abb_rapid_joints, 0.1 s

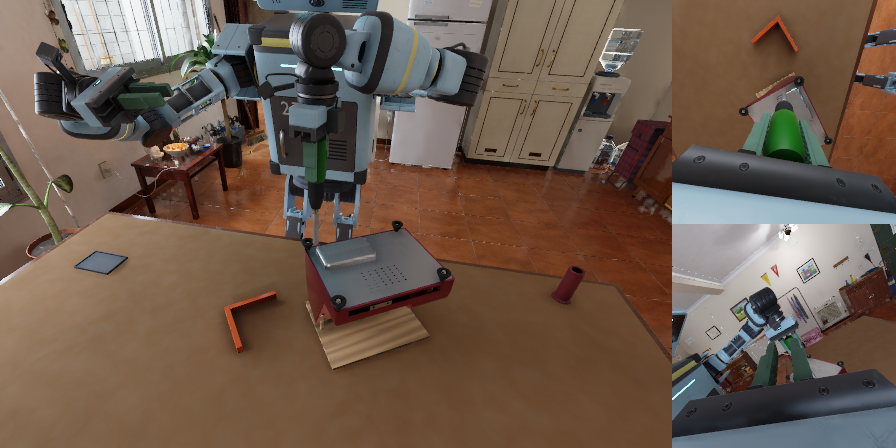R joints 70 33 -32 76 -43 69 -42, 549 -141 521, 2 99 10, 94 2 -34, 18. L joints 108 23 -83 79 -84 102 -42, 514 117 403, 0 -1 -100, -99 17 0, 37. Torso joints 509. Base. Camera 1050 252 649, -82 -15 -55, -20 98 3
T_ROB_R: MoveAbsJ [70.0,33.0,-31.8,75.9,-43.3,69.2,-41.7], vmax, fine, tool0;
T_ROB_R: g_MoveTo 18.2;
T_ROB_L: MoveAbsJ [108.5,22.9,-82.5,79.0,-83.9,101.8,-42.4], vmax, fine, tool0;
T_ROB_L: g_MoveTo 37.5;
Set_torso [508.6];
Set_base [0.0,0.0,0.0];

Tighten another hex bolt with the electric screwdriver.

T_ROB_R: MoveAbsJ [69.9,33.1,-31.8,76.0,-43.3,69.2,-41.7], vmax, fine, tool0;
T_ROB_L: MoveAbsJ [108.7,21.5,-83.2,67.9,-86.0,102.0,-52.4], vmax, fine, tool0;
T_ROB_L: g_MoveTo 0.0;
Set_base [0.1,0.1,0.0];
